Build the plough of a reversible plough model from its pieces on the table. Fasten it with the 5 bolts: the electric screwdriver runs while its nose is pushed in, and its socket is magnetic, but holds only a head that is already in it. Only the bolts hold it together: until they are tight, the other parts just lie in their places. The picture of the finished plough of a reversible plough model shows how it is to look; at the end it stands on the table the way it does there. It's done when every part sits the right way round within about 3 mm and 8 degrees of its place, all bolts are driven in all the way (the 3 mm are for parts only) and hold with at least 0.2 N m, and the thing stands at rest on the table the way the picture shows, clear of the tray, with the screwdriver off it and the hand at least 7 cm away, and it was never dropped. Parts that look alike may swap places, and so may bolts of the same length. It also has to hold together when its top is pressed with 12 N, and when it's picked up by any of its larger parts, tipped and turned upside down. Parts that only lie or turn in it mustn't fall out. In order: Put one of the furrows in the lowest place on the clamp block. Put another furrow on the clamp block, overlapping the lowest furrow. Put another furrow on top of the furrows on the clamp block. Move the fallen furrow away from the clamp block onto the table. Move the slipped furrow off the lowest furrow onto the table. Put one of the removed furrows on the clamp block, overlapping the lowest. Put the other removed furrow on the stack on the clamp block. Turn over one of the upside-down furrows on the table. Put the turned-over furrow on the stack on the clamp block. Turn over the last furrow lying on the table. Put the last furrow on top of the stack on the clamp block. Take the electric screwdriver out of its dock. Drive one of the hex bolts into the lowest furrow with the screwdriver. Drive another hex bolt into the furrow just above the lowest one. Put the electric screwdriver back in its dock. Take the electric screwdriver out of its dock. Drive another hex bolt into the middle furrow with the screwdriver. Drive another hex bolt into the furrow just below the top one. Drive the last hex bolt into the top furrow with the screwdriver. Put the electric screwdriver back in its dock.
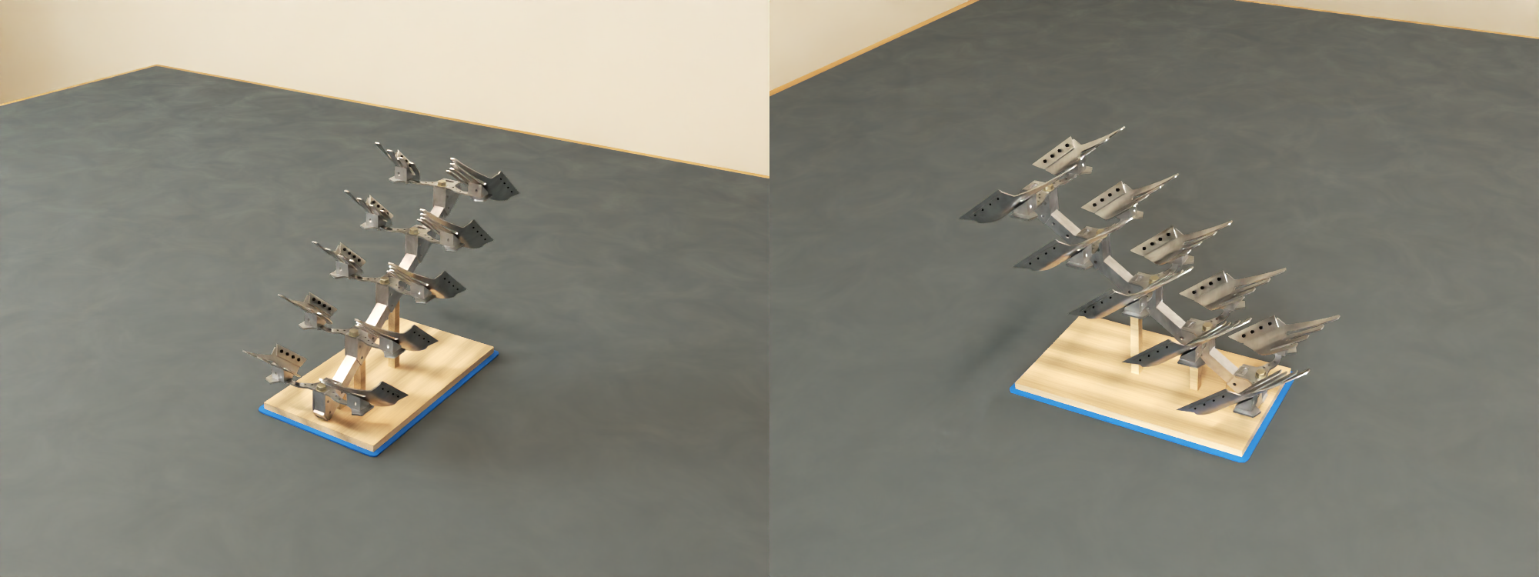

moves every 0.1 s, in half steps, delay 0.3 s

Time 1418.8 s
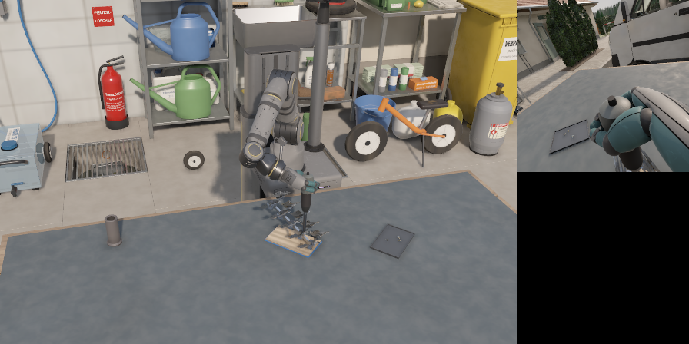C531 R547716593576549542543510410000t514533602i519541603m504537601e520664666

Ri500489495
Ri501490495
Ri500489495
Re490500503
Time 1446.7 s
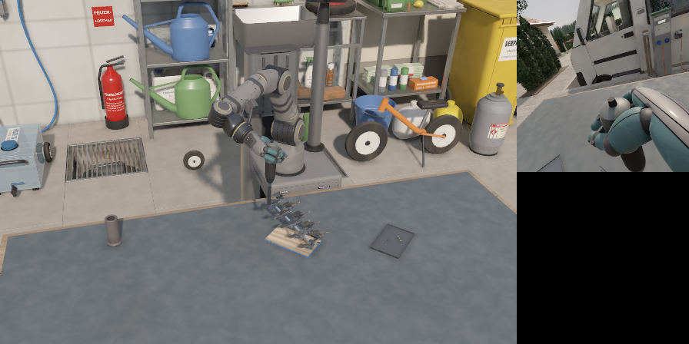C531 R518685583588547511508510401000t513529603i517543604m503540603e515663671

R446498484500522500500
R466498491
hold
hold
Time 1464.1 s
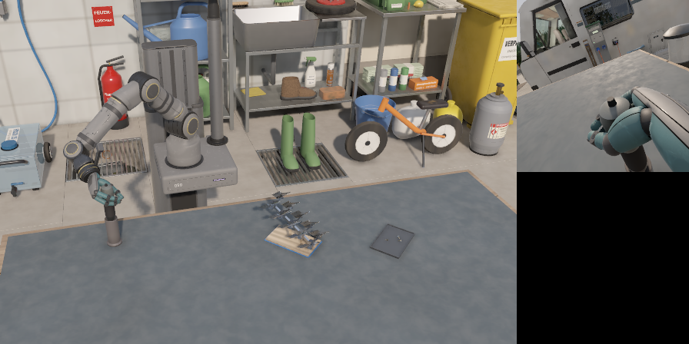C531 R399727587589544489482511402000t514529603i518542603m503540603e406671673

hold
hold
hold
Ri499498500
hold
hold
Rt500503500
hold
hold
Rt500503499
hold
hold
hold
hold
hold
hold
hold
hold
hold
hold
hold
hold
hold
Rt500502500i500496498
hold
hold
Rt500503499
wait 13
Ri500498500
R500500500499500498500t500501500i500499500
Rt500499500i500501500
Rt500498500m500502500
Rt500498500i500501499m500503500
Rt500498500i500502500m500504500
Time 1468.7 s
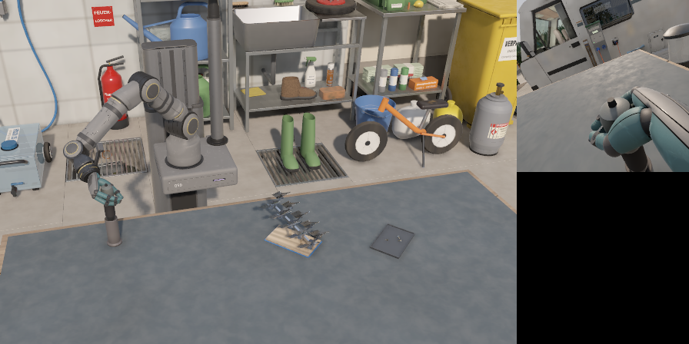C531 R399727587589544489482511402000t513530603i517543604m503540603e406671673

Rt500493501i500509501m500509501
Rt500488501i500515501m500514501
Rt500488501m500513501
Rt500495501i500506501m500508501
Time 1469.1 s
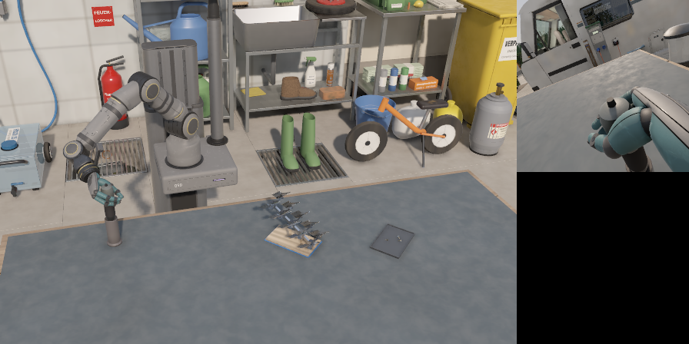C531 R399727588589543489482511402004t512527603i517545603m503543603e406672673

Rt500501501m500504501
Rt500504501
Rt500499500i501504500m500505500
Rt500492500i501510500m500510500
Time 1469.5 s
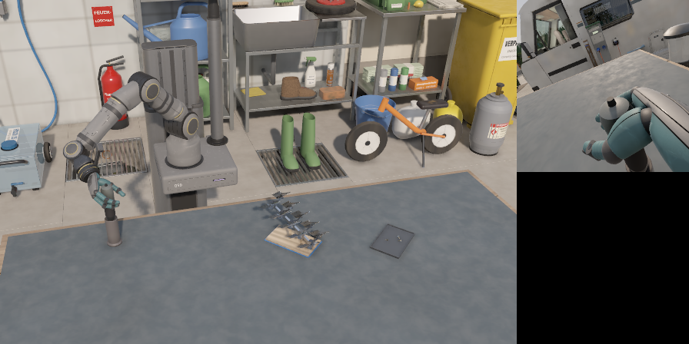C531 R399727587589543489482511402030t512516604i517559605m503557604e406672673

hold
Ri500506500m500506500
hold
hold
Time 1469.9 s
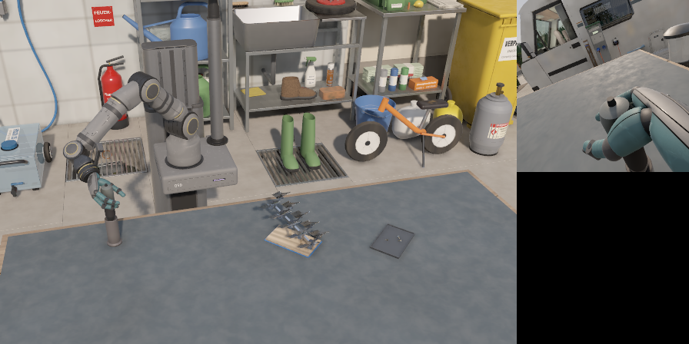C531 R399727587589543489482511402035t512516605i518563605m503563605e406672673

Rt500498500i500502500m500502500
Rt500495500i500505500m500505500
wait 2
R499500498501500502500
R499502498501500504500
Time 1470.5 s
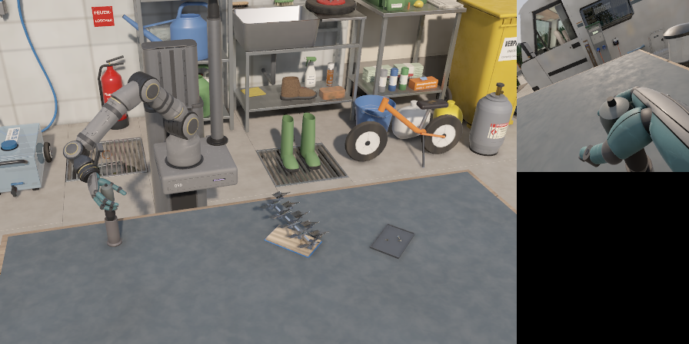C531 R399727587589543489482511402050t512508605i518570605m503571605e406672673

R498504501500500508500
R495510504501498518500
R493516504501498525500
R493516504501498527500
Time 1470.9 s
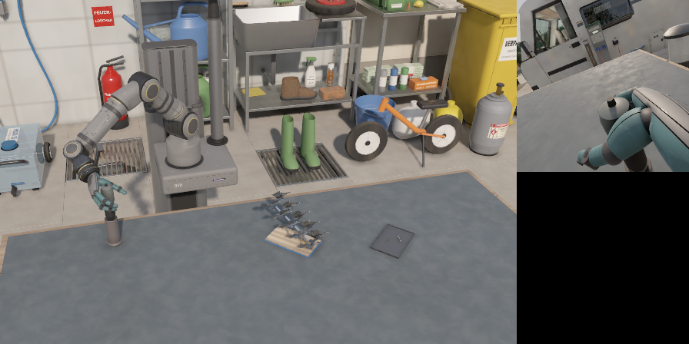C531 R398727587589544489482511402056t512505605i518573605m503573605e406672673

R493514504500498523500
hold
hold
hold
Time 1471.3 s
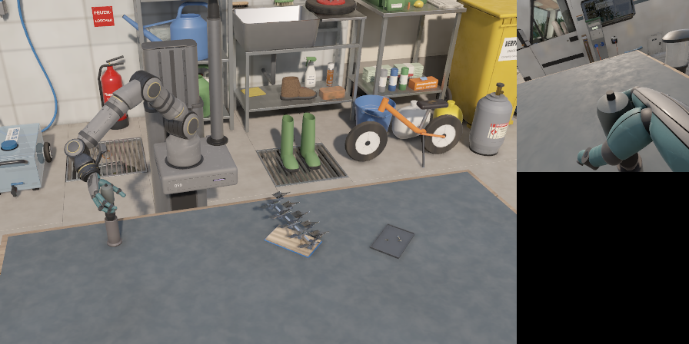C531 R397730588583555490482509402056t512505605i518573605m503573605e407671674

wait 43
Rt500501500i500498500m500497500
Rt500504500i500495500m500495500
hold
Ri500495500m500495500
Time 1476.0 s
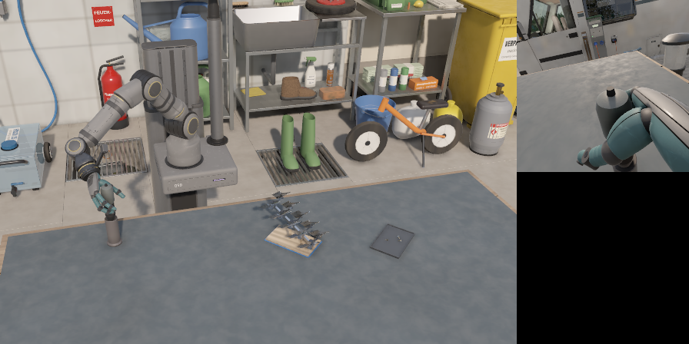C531 R396731588581558490482508402055t512505605i518573605m503573605e408670674

Rt500503500i500495500m500495500
Rt500504500i500495500m500495500
Ri500495500m500495500
Rt500504500i500495500m500495500
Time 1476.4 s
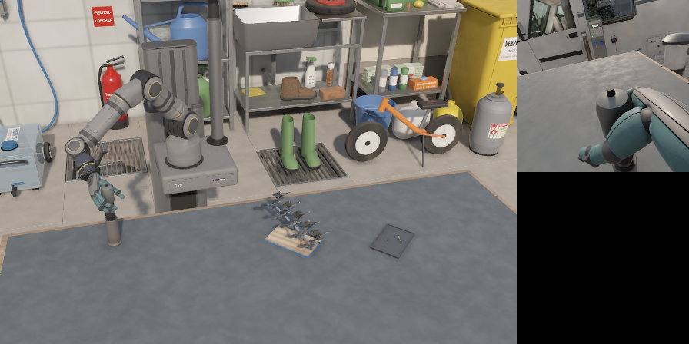C531 R396731588581558490482508402046t512509605i518568605m503568605e408670674

Rt500504500i500495500m500495500
Rt500505500i500494500m500495500
Rt500505500i500494500m500495500
Rt500506500i500494500m500495500
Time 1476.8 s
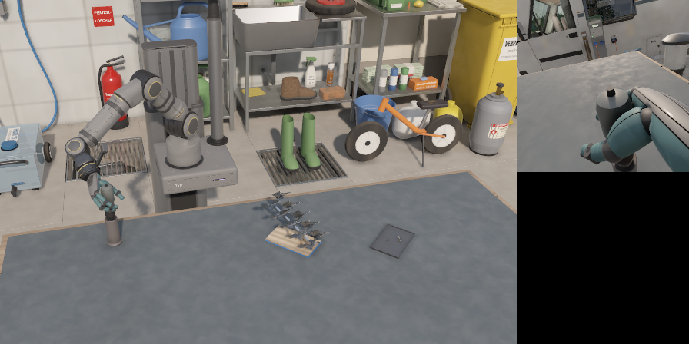C531 R396731588581559490482508402036t512513605i518561605m503561605e408670674

Rt500506500i500494500m500495500
Rt500506500i500494500m500495500
Rt500506500i500494500m500495500
Rt500506500m500495500
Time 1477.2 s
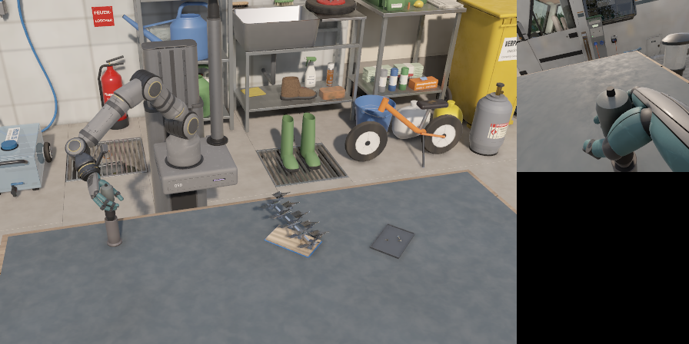C531 R396731588581559490482508402023t513519605i518554606m503555605e408670674

Rt500501499i500500499m500495500
Rm500495500
Rm500495500
Rt500499500i500501500m500495500
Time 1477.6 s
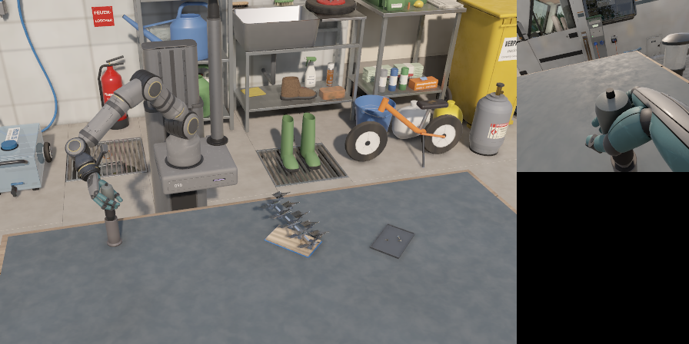C531 R397731588581558490482508402012t512525605i518549606m503549605e408670674

Rt501505499i500498499m500500499
Rt501510497i499494498m500499498
Rt501514497i499492498m501498498
Rt501510497
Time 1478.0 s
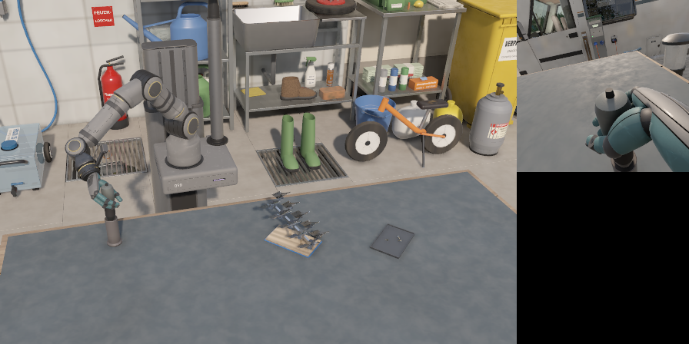C531 R396731588581558490482508402010t513524604i518550605m503544606e408670674

Rt500507498
R499496498t500505499i500497499
R499490498m499500500
R499476498t500504499
R501460498m500501500
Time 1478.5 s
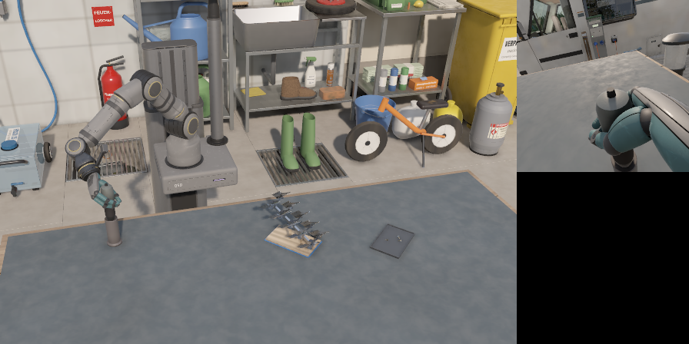C531 R397731589581558490482508402000t513531603i517546604m504542604e408670674

R502440499i500498500
R501422498
R499410498
R500406500t501504499i500497499
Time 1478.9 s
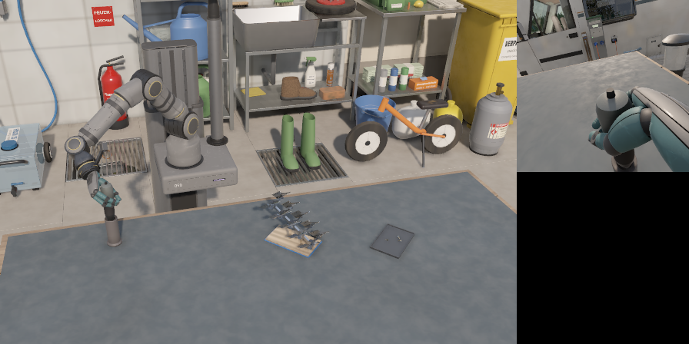C531 R397728588581558490482509402002t512530603i517546604m503543604e409670675

R500408500
R501414502
R500430500
R501448502
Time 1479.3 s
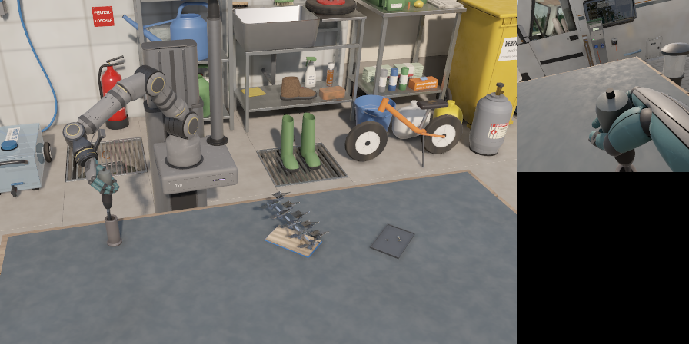C531 R397716588581558490482509402002t512530603i517547604m504543604e411667677

R500468500
hold
hold
hold
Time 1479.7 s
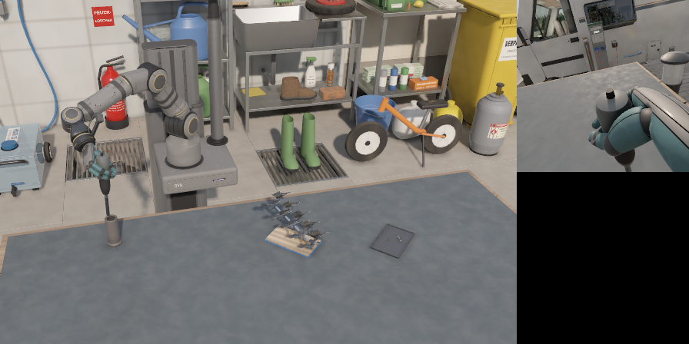C531 R397704588581558490482509402002t512530603i517546604m504543604e412665679

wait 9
Rt502504499
hold
hold
Rt501504499
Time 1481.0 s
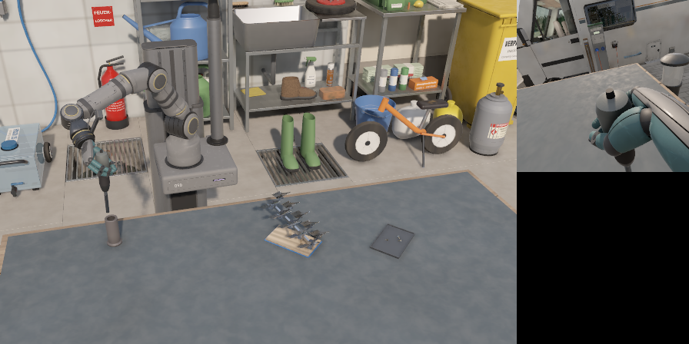C531 R397702588581558490482508402002t512530603i517546604m504543604e412665680

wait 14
Rt500504499
hold
hold
hold
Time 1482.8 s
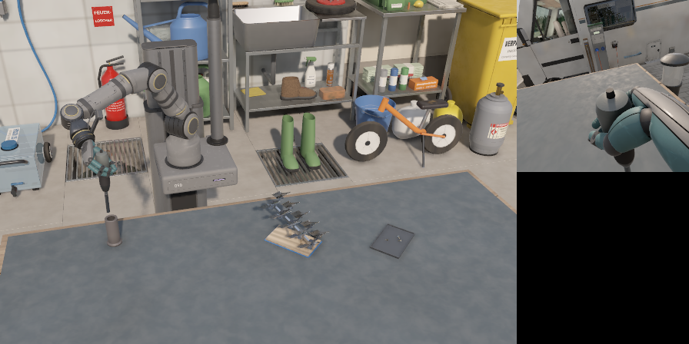C531 R397702588581558490482508402002t513530603i517546604m504543604e412665680

Rt501503499
hold
hold
hold
hold
hold
hold
hold
Ri500497499
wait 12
Rt502504499
hold
hold
hold
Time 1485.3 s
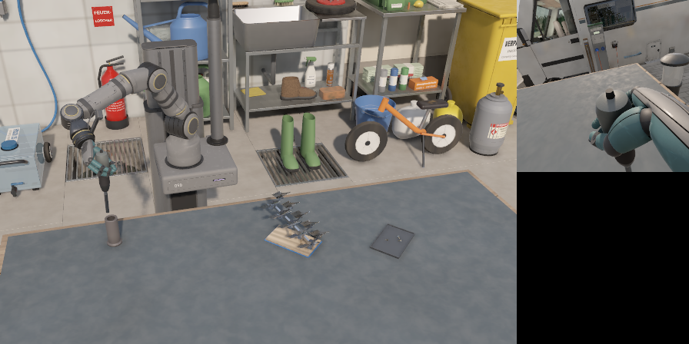C531 R397702588581558490482508402002t512530603i517546604m504543604e412665680

hold
Rt501503500
hold
hold
Rt501505499
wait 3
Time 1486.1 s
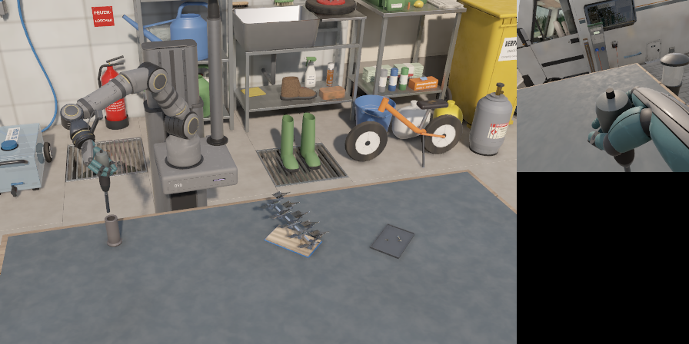C531 R397702588581558490482508402003t513529604i518546604m504543604e412665680

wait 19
Ri500498499
hold
hold
hold
hold
hold
hold
Rt500504499
hold
hold
Rt501504499
hold
hold
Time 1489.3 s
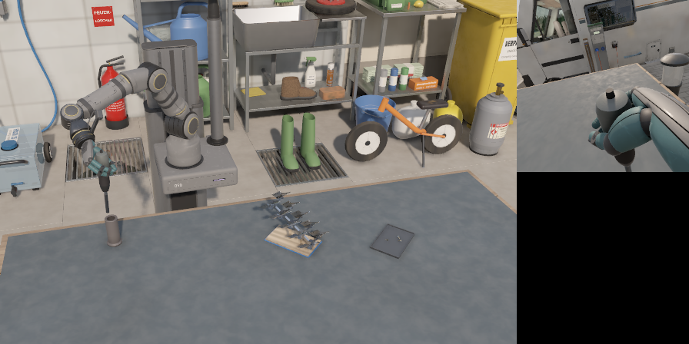C531 R397702588581558490482508402002t512530603i518546603m504544604e412665680

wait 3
R500492500
R500484500
R500464500t502504499
R498442499
R498422499
R498414499
R500422500t501504499
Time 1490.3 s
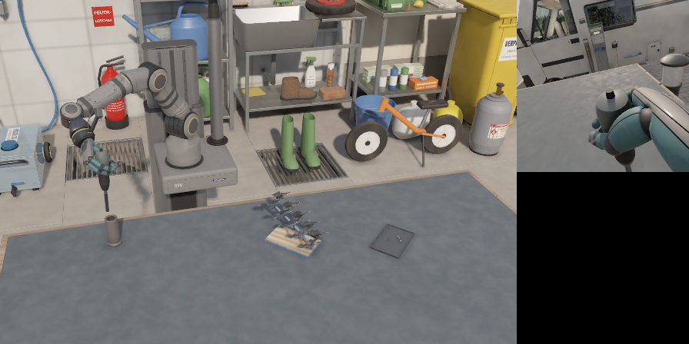C531 R397700588581558490482509402002t512530603i518546603m504544604e412665680

R501440502
R501462502
hold
R500490500
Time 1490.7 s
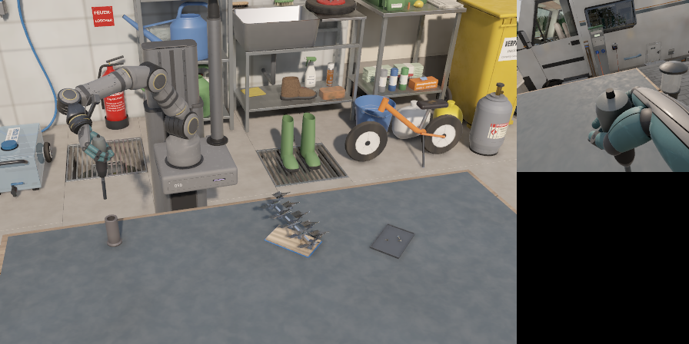C531 R396688588581559490482509402002t513530603i518546603m504544604e412665680

hold
hold
hold
hold
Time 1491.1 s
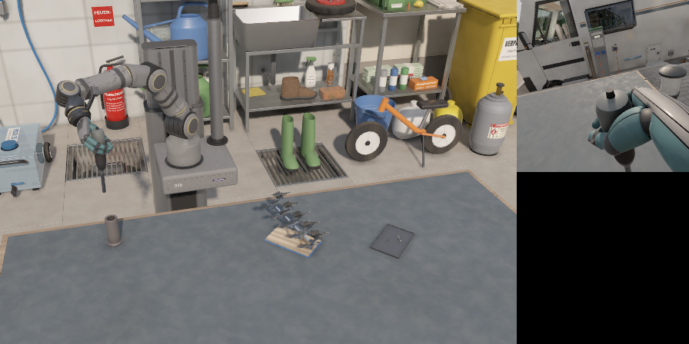C531 R396684588581558490482509402002t513530603i518546603m504544604e412665680

hold
B501503500
B503508500
B505516500
B507524500
B509532500
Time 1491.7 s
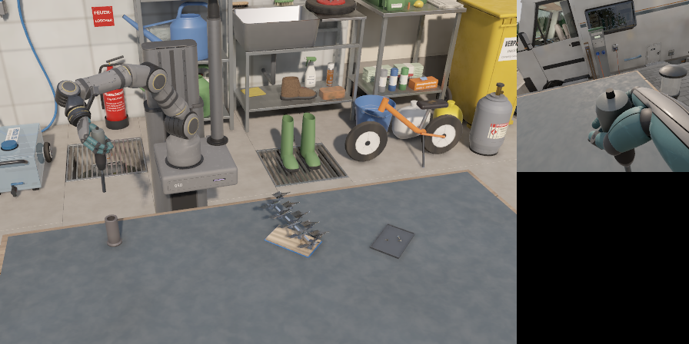C531 R397684588581558490482509402002t513530603i518546603m504544604e412665680

B511538500
B513545500
Ri500499500 B515551501
B517556501
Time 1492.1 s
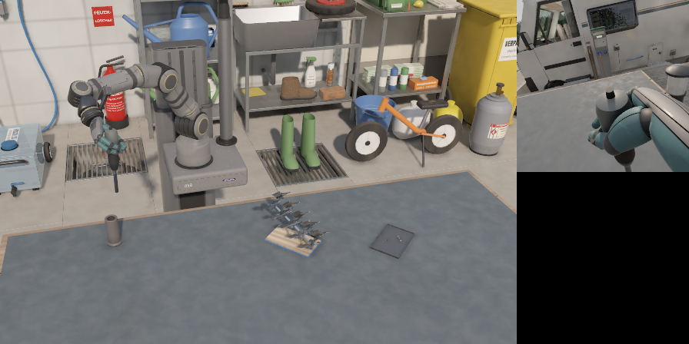C531 R408684588581558490482509402002t513530603i518546603m504544604e421665680

B518560500
B519564500
B520568500
Ri500498499 B521571500
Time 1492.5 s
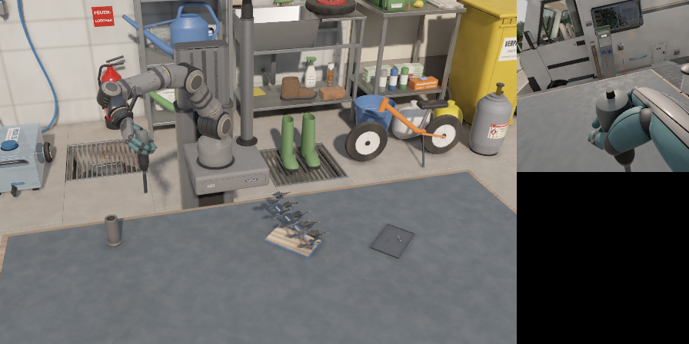C531 R430684588581558490482508402002t513530603i518547604m504544604e442665679

B521573500
Rt500505498i500497499m500499500 B522573501
Rt500505499 B522573501
R500498500501500502500 B521572500
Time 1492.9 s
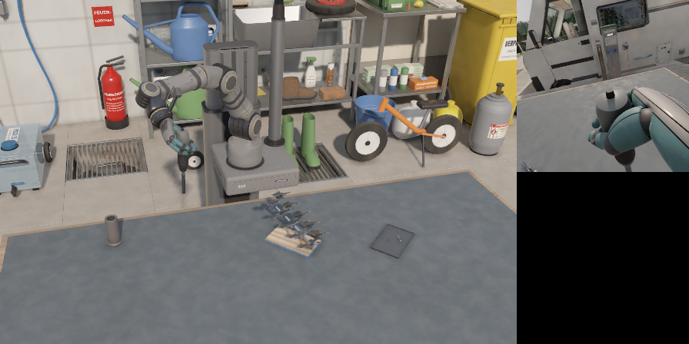C531 R460684588581558490482509402002t513530603i518546604m504544604e471665679

R500498500t501504499 B521571500
B520568500
B519565500
B518561500
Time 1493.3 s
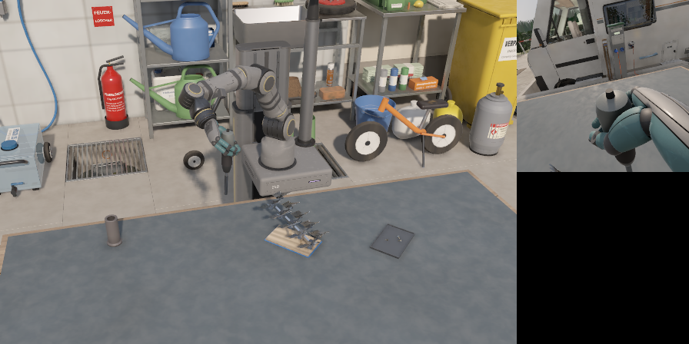C531 R491684588581559490482509402002t512531603i518546603m504543604e502665679

B517556501
Rm500499500 B515551501
B513545500
Rt502504499 B512539500
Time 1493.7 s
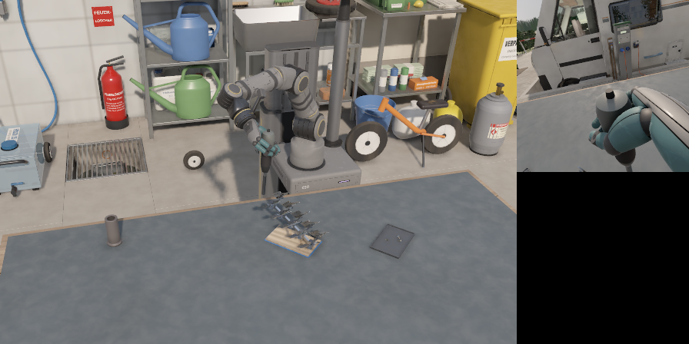C531 R519683588580559490482509402001t512531603i518546603m504543604e530665679

Ri499498500m500498499 B510531500
B507524500
B505517500
Ri500497499 B503510500
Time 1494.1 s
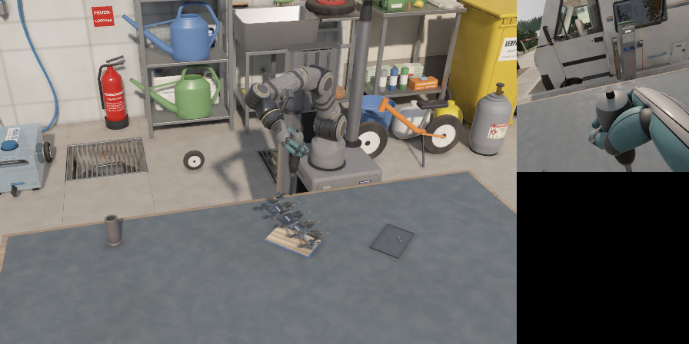C531 R538683587580559491482509402001t513531603i518546603m504543604e550665679

hold
Rt500505499
hold
hold
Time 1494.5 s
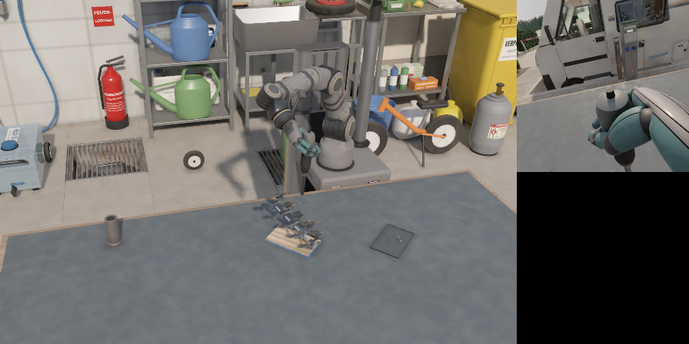C531 R544684587580559491482509402001t513530603i517546604m504542604e558665679

hold
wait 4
Ri500498500
hold
hold
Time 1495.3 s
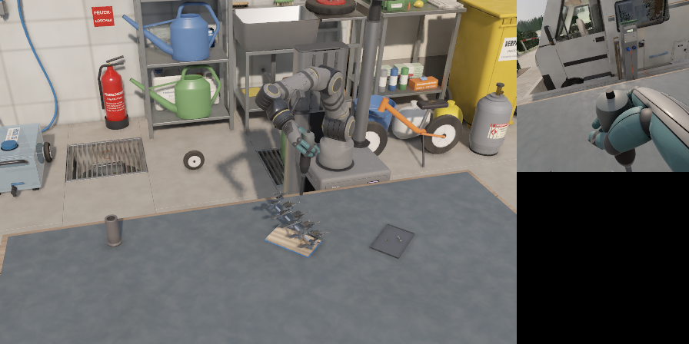C531 R544684587580559491482509402002t512530603i518547605m504542604e559665679

hold
Ri500496499
hold
R504502501500496500500i500497499
R509506504500492500500
R527516507500482500500t502505499
R544526511502472499500
R566536515502462499500
R582540519502458499500
R593542522502456499500
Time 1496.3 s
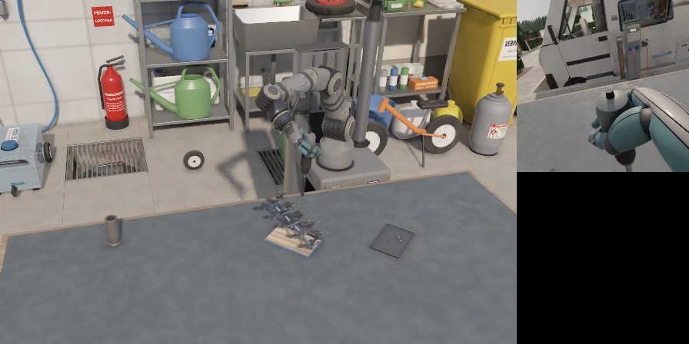C531 R545685588581558494486509401002t512530603i518546604m504542604e558666678

R600540522502454499500
R600540522502454499500t501505498
R601540520502454499500
R601540520502454499500
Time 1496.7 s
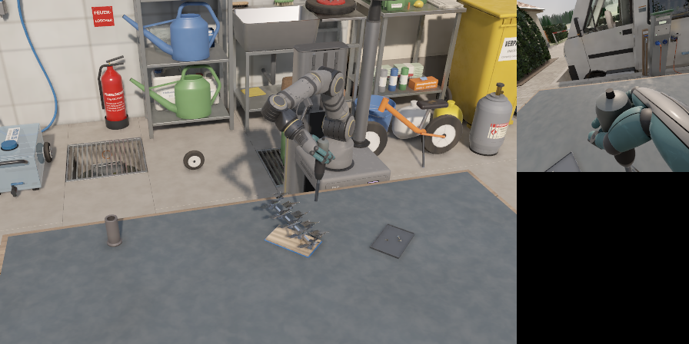C531 R557691591581558511507510401002t513530604i518546604m504542604e560666677

R603540521502454499500t500504499
R604542523502454499500
R604542523502456499500
R603540521502456499500
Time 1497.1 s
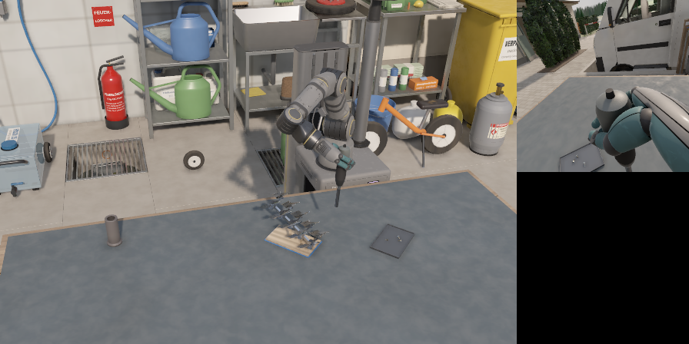C531 R572698595576557531531510406001t513531603i518546604m504542604e562666676

R602540524502456499500
R600538524500454500500
R600538524500456500500
R589544521500460500500
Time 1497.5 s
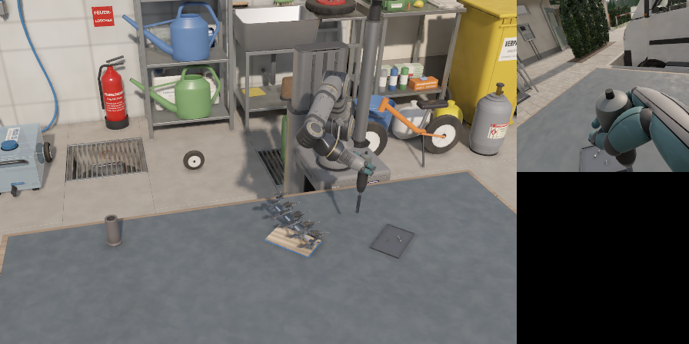C531 R589704600566556550554511416002t513530603i518546604m504542604e565667672

R578554518502466499500t501504499
R553566512502476499500i500497499
R531574508500484500500
R513568503
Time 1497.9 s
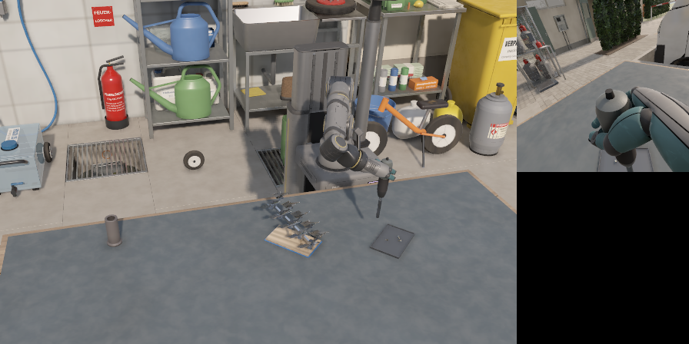C531 R604711604552556564572511432002t513530603i518546604m504542604e569670668

R504552501
R502532499
Rt502504499
Rm500499499
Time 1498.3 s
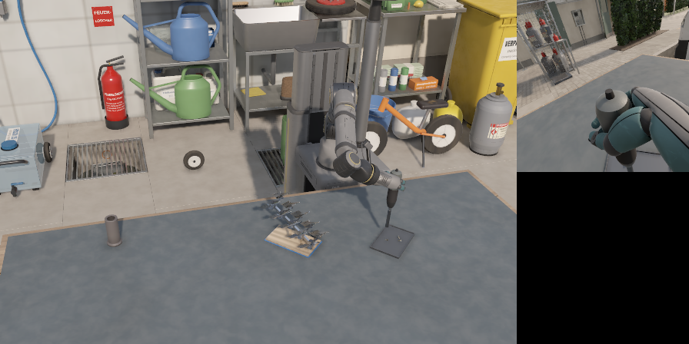C531 R611722606545555571579512440001t513530603i518546604m504542604e571674663

hold
Rt501504499
hold
hold
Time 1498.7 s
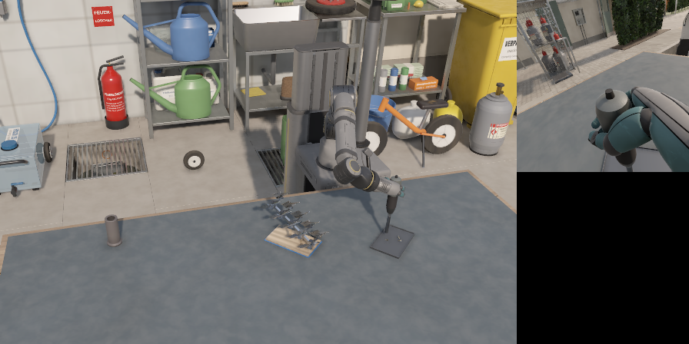C531 R611726606544555571580512441001t513530603i518546604m504542603e571675662

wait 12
Rt500504499
hold
hold
hold
hold
hold
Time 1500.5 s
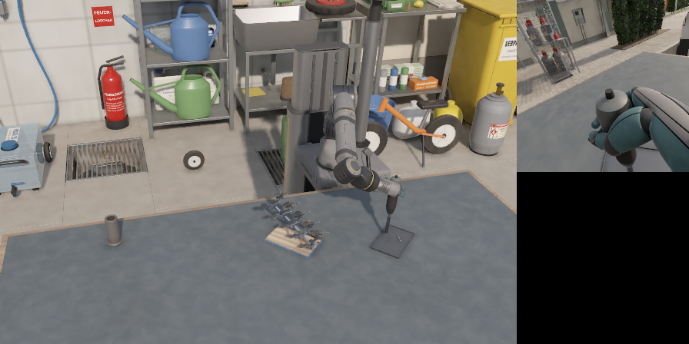C531 R611726606544555571580512441001t513530603i518546604m504542603e571675662

Rt501504499
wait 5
Rt502504499
Ri499497499
hold
hold
hold
hold
Rt501504499
